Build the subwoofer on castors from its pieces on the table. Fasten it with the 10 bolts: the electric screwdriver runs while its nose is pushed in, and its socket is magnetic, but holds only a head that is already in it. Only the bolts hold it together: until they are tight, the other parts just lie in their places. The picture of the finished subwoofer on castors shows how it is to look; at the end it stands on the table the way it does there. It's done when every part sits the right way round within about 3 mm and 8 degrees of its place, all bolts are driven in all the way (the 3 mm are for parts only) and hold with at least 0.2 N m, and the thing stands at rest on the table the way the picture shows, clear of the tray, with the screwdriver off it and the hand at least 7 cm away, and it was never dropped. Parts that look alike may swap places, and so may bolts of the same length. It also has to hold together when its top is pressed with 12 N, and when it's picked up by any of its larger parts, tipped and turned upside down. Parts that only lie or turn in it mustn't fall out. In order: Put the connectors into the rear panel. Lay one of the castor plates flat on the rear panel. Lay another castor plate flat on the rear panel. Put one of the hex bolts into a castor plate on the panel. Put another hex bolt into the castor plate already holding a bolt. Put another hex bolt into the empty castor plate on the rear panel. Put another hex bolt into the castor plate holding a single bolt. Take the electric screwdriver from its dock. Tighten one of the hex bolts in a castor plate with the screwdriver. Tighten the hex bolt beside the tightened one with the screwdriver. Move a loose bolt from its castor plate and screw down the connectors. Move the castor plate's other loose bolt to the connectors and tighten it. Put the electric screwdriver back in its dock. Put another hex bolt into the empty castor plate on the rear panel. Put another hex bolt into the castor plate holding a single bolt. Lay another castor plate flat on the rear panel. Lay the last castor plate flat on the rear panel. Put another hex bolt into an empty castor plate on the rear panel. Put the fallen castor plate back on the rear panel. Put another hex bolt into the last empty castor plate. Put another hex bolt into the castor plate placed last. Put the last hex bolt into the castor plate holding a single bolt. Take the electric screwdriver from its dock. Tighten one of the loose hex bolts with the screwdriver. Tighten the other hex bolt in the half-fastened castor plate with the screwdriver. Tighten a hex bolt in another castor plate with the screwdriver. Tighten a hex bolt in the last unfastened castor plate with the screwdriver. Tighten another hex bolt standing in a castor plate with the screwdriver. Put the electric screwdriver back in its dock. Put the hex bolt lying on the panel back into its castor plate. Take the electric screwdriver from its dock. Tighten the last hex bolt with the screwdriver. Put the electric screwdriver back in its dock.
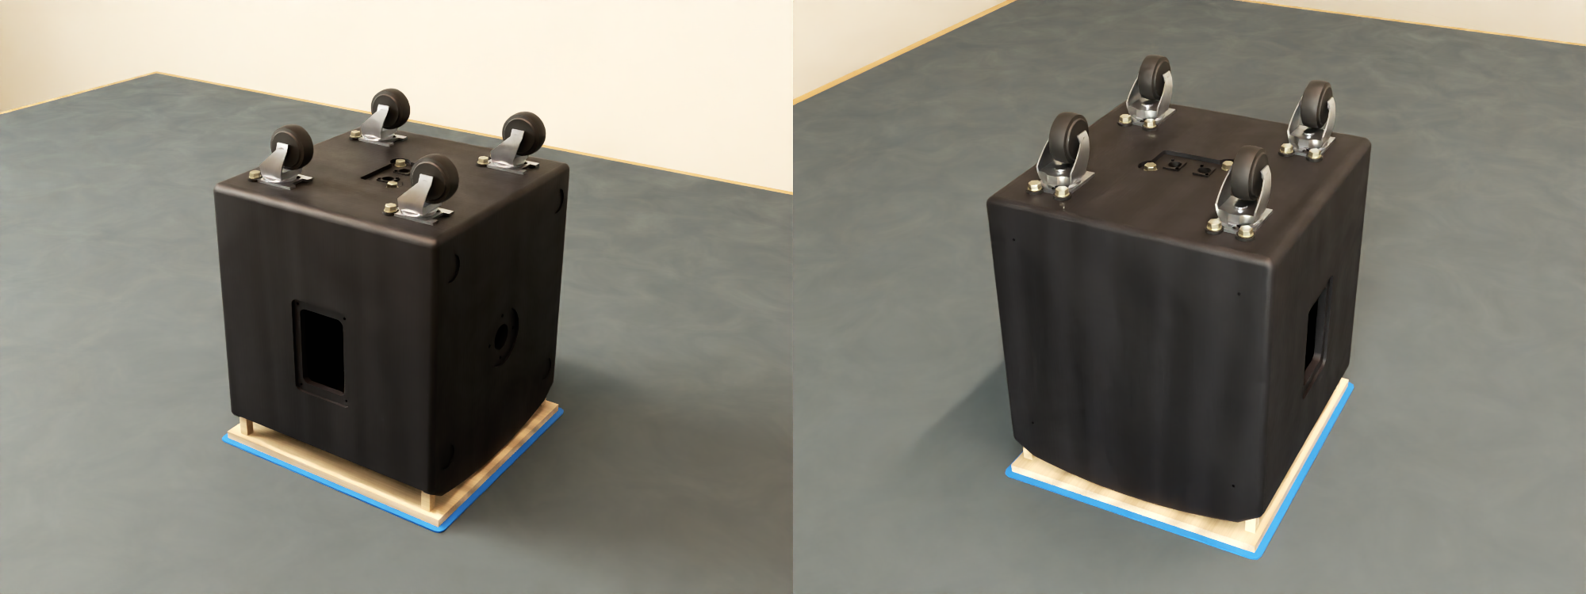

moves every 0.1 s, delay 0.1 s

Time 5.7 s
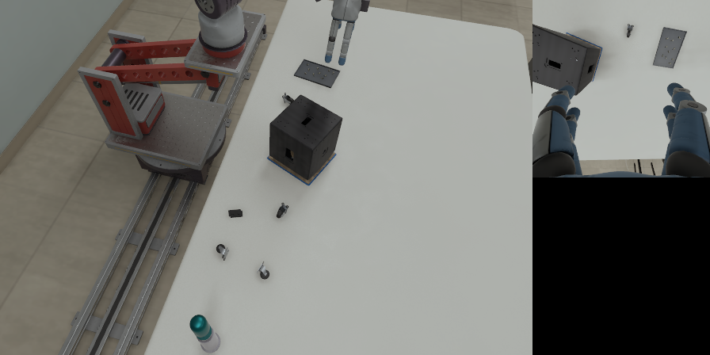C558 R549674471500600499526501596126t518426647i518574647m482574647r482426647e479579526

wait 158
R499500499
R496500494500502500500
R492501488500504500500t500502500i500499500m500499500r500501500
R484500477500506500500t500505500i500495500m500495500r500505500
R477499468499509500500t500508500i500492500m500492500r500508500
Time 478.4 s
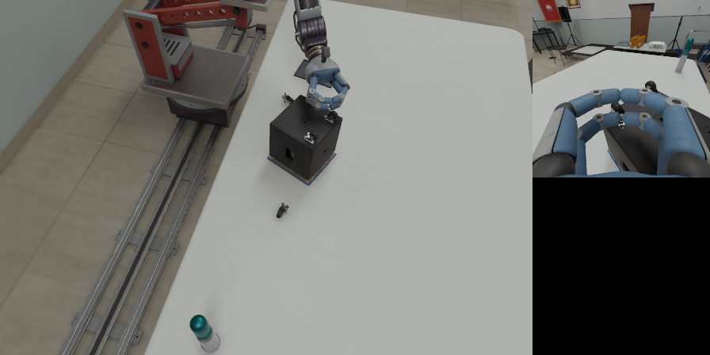C558 R543697432519527405402500480000t518493630i518506629m482509631r482491631e509618558

R500508502i500499500m500497499
R500506501
R500504500t500501500m500498499
R500503500i500499500r500502499
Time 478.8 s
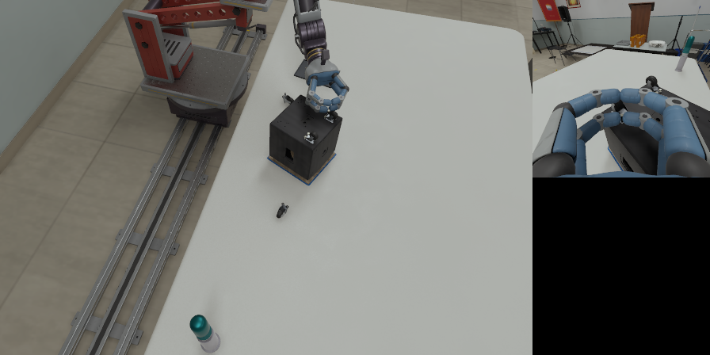C558 R543700433519527405402500480000t518492630i518506630m482509631r482492631e509619558

R500501500
hold
hold
hold
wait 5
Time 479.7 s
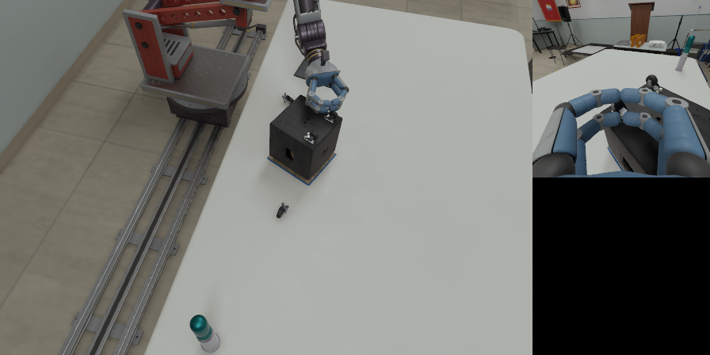C558 R543700433519527405402500480000t518493630i518507630m482509631r482492631e509619557

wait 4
R500501500
R500502500
R500502500
R500502499
hold
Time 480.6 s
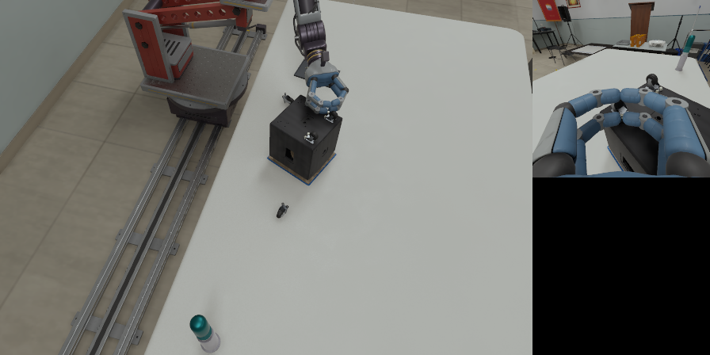C558 R543701433519527405402500480000t518493630i518507630m482509631r482492631e509619557

hold
R500500500
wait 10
R500501500
hold
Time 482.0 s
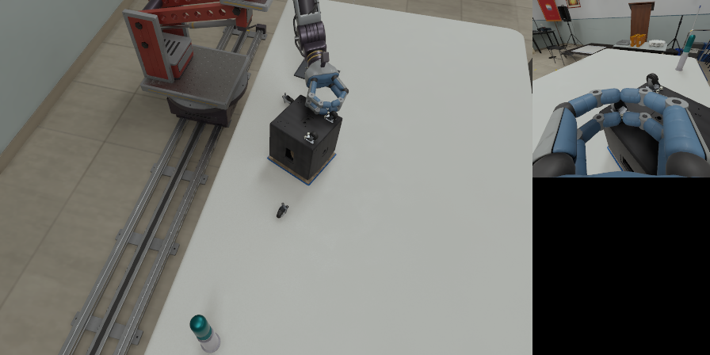C558 R543701432519527405402500480000t518493630i518507630m482509631r482492631e510620557

hold
hold
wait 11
R500501500
R500501501
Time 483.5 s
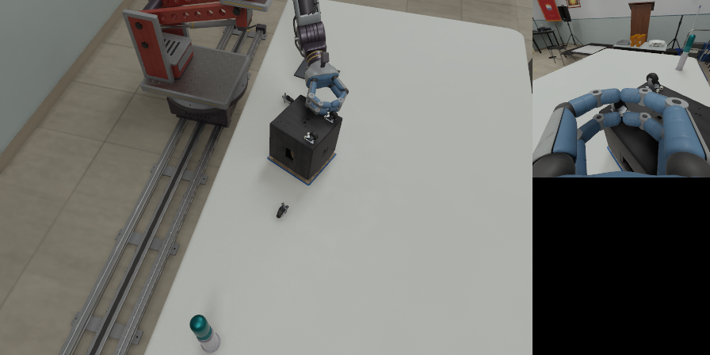C558 R543702432519527405402500480000t518493630i518507630m482509631r482492631e510620557

hold
hold
Rt500500499i500500499
Rt500499500i500501500m500499499r500500499
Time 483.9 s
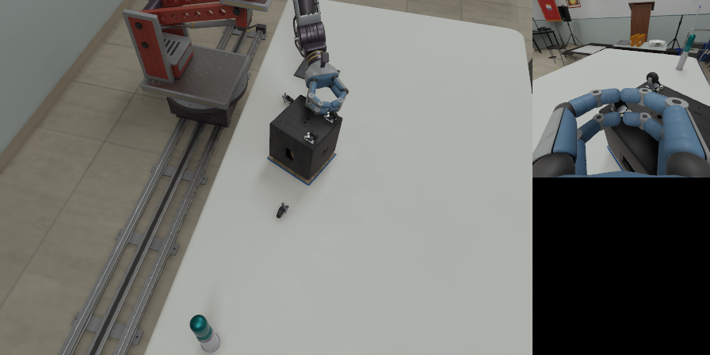C558 R543702433519527405402500480000t518493630i518507630m482509631r482492631e510620557

Rt500497501i500503501m500501500r500498500
Rt500497501i500504501m500502500
Rr500498500
hold
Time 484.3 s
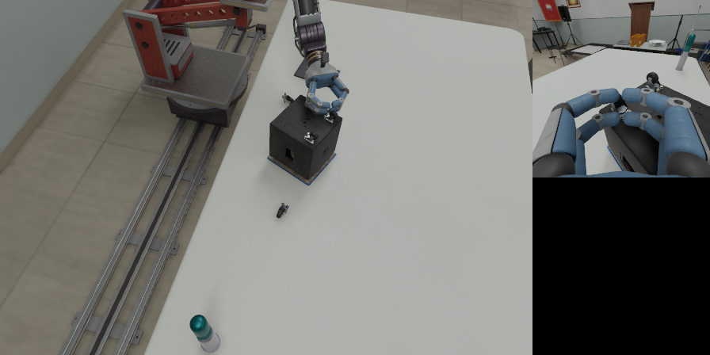C558 R543702433519527405402500480004t518490631i518509631m482510631r482490631e510620557

hold
hold
hold
hold
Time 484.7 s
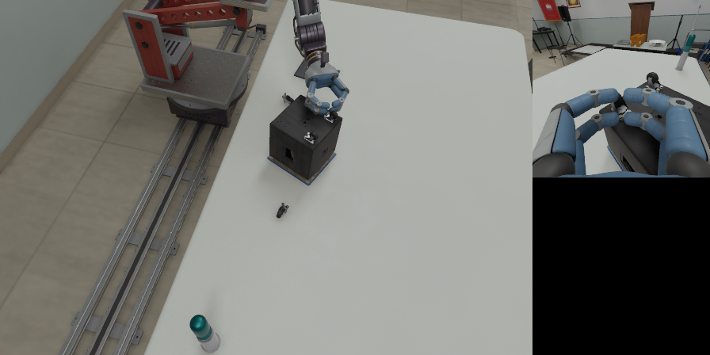C558 R543702433519527405402500480006t518489631i518511631m482511631r482489630e510620557

hold
hold
hold
hold
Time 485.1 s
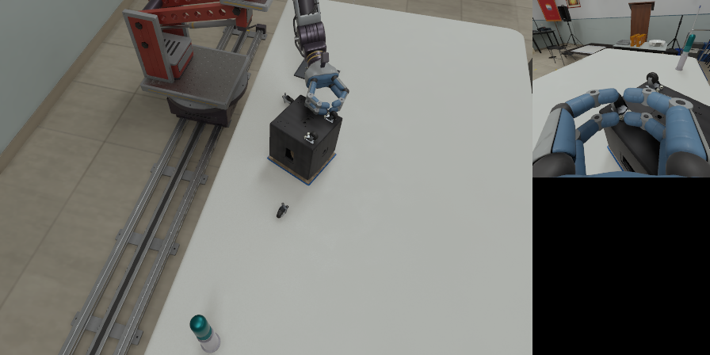C558 R543702433519527405402500480006t518489631i518511631m482511631r482489630e510620557

hold
hold
hold
hold
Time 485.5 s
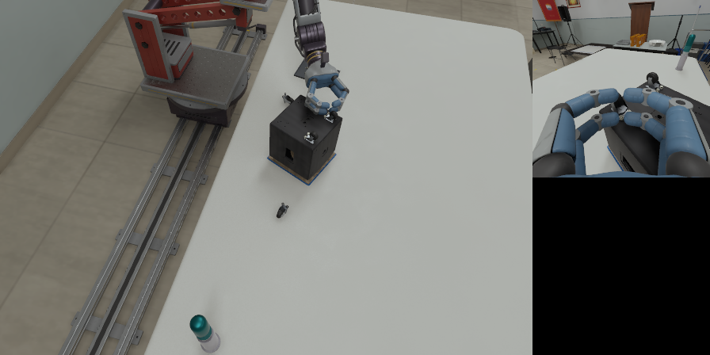C558 R543702433519527405402500480006t518489631i518511631m482511631r482489630e510620557

hold
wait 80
R500497500
R500494500
R499487500
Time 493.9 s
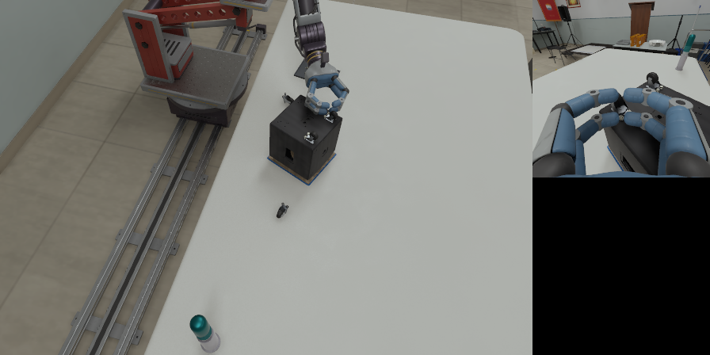C558 R543702433519527405402500480006t518489631i518511631m482511631r482489630e510620557

R499480500
R499473501
R500472501
R500478500
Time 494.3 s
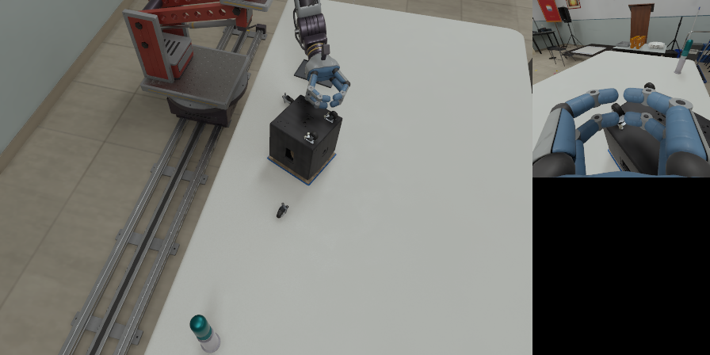C558 R543694433519527405402500480006t518489631i518511631m482511631r482489630e508615560

R500485499
R500493500
R500497500
hold
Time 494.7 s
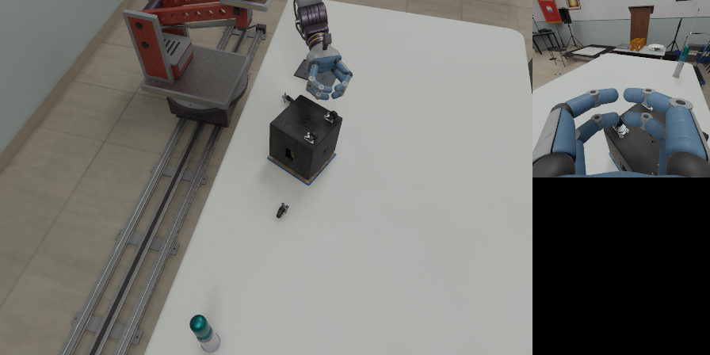C558 R543687433519527405402500480006t518489631i518511631m482511631r482489630e507612563

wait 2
B500499500
B501495500
B501489500
B500481500
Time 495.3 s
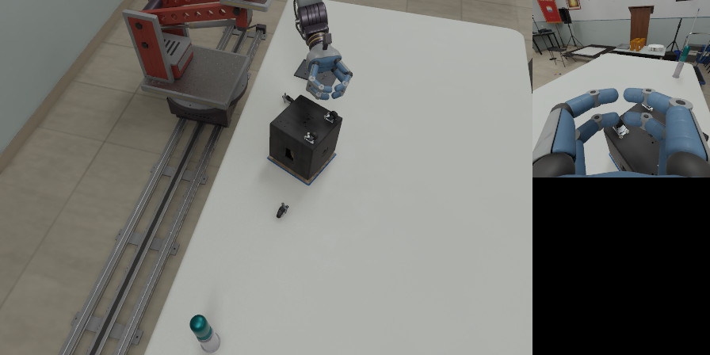C558 R543687432519527405402500480006t518489631i518511631m482511631r482489630e508612562

B500474500
B501468501
B502462501
B502456501
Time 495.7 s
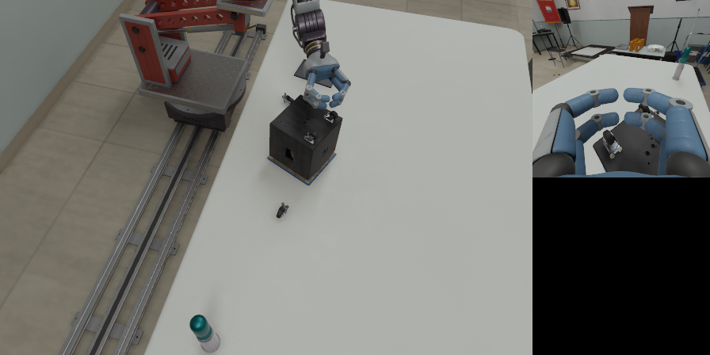C558 R540687423519527405402500480006t518489631i518511631m482511631r482489630e505612552

B501450500
B501445500
B502440501
B502436501
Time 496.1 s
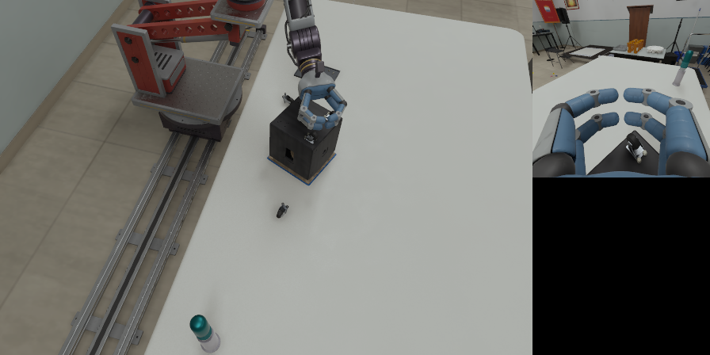C558 R535687403519527406402500480006t518489631i518511631m482511631r482489630e500612533

B502433501
B502430501
B502427501
B502425501
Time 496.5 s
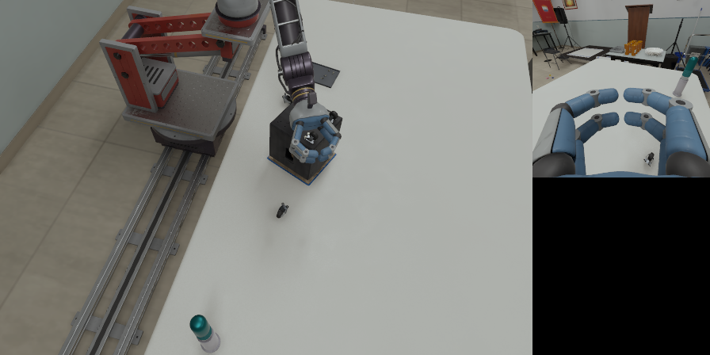C558 R529687377519527406402500480006t518489631i518511631m482511631r482489630e494612506

B502425501
B502425501
B502425501
B502425501
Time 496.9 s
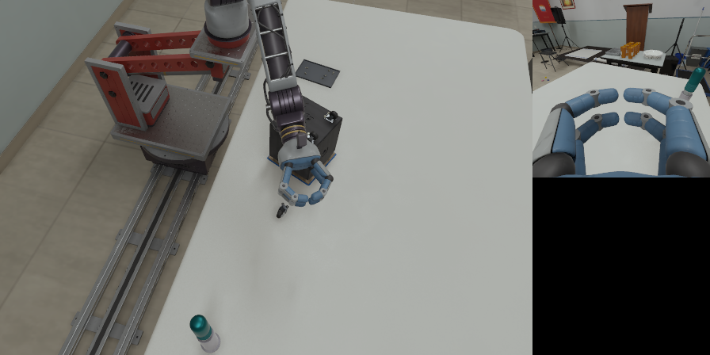C558 R522687347520527406402500479006t518489631i518511631m482511631r482489630e486612476

B502426500
B501429500
B501432501
B502435501
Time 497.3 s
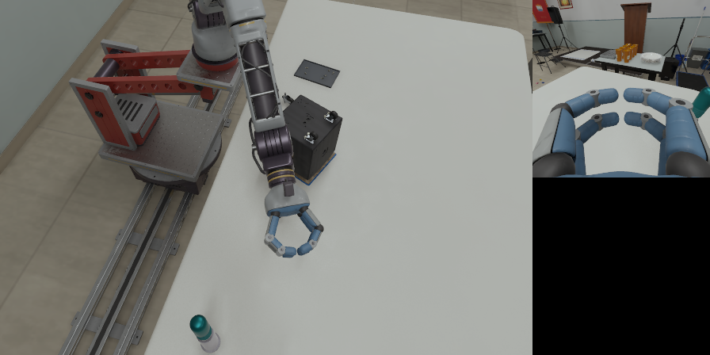C558 R515687317520527406402500479006t518489631i518511631m482511631r482489630e478612446

B502439501
B501444501
B501449501
B501454500
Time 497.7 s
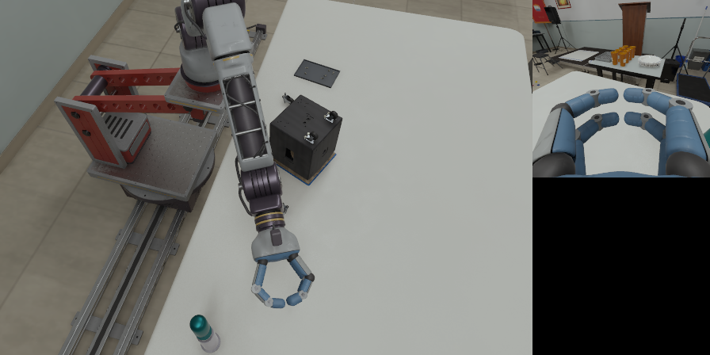C558 R509687292520527406402500479006t518489631i518511631m482511631r482489630e472612422

B500460500
B500466500
B501473501
B501479501
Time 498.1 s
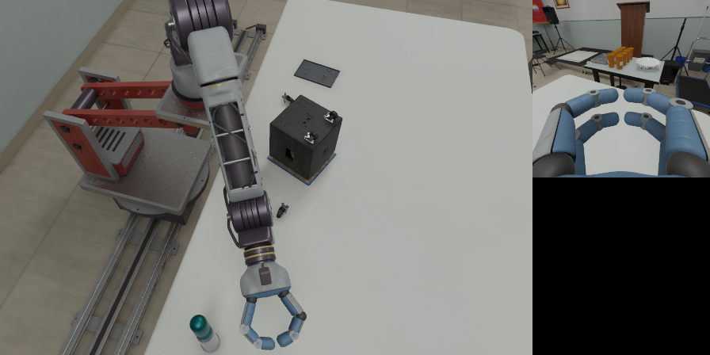C558 R505687276520527406402500479006t518489631i518511631m482511631r482489630e468612405

B500486500
hold
hold
hold
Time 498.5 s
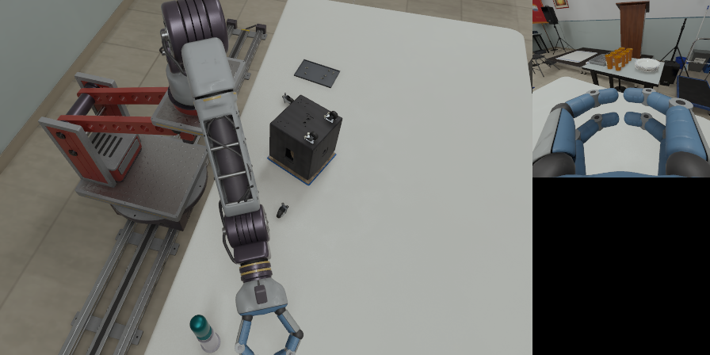C558 R503687269520527406402500479006t518489631i518511631m482511631r482489630e466612399

hold
hold
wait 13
R500500500500499502500
R499498501501498505500
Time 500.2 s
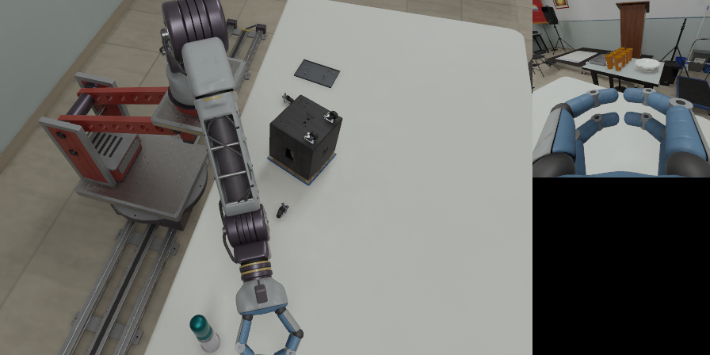C558 R503687270520527406402500479006t518489631i518511631m482511631r482489630e467612399

R497497502502497510500t500497500i500503500m500502500r500497500
R495495502502495515500t500494500i500506500m500506500r500494500
R493495503503492521500t500490501i500509500m500509500r500491500
R491493504503489526500t500489500i500511500m500511500r500489500
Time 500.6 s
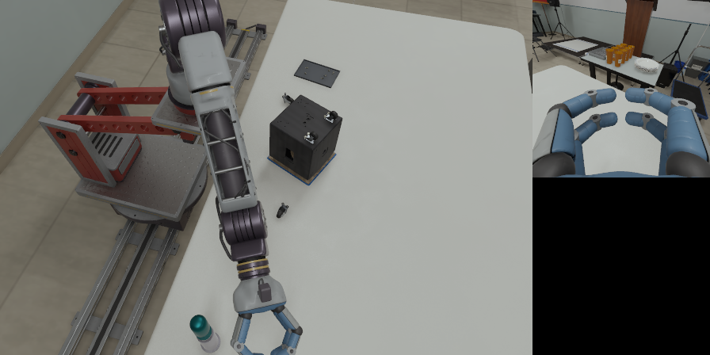C558 R502686270521532408405483473013t518485631i518514631m482514631r482486630e465610400

R490492505504486529500t500489500i500512500m500512500r500488500
R490493505504485530500t500489499i500512500m500512500r500488500
R490493505504485530500t500489503i500512503m500512503r500488504
R490494506504485528500t500489508i500512508m500512508r500488508
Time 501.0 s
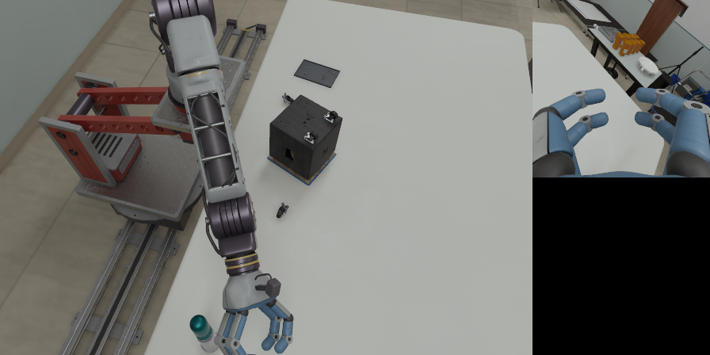C558 R498683273522545413427449455040t518471631i518528631m482528631r482472631e462606404

R489495506504484526500t500489512i500511511m500508510r500488512
R489496507504482527500t500490512i500508511m500511512r500490512
R489498507504481527500t500490508i500509508m500512509r500491508
R489498507504480526500t500490504i500512505m500513505r500489504
